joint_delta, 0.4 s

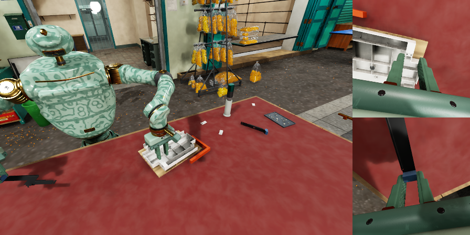R joints 58 63 -43 128 130 -141 -139, 415 -315 74, -3 -8 -100, 93 -37 0, 20. L joints 106 43 -92 75 125 -107 -101, 622 309 103, 1 0 -100, 23 -97 0, 25. Torso joints 199. Base. Camera 1084 188 598, -77 32 -55, 41 91 -5

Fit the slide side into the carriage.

R537507484502536489518480 L500500500501500500500500
